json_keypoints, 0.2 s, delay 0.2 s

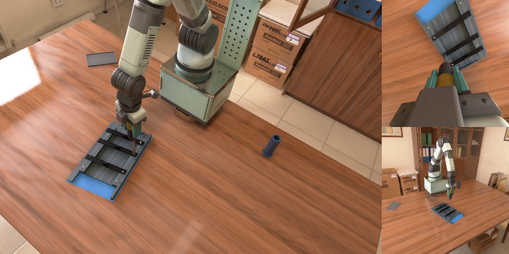R 376 -22 944, 0 0 -100, -13 -99 0, 37. Camera 781 397 1703, -56 -28 -78, -57 81 12
{"arm": {"points": [375.9, -21.7, 1064.0, 379.5, 6.3, 943.9, 372.2, -49.9, 944.0]}}

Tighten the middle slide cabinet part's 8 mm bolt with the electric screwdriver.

{"arm": {"points": [375.2, -23.9, 1063.8, 376.5, -14.0, 943.8, 373.9, -33.8, 943.8]}}
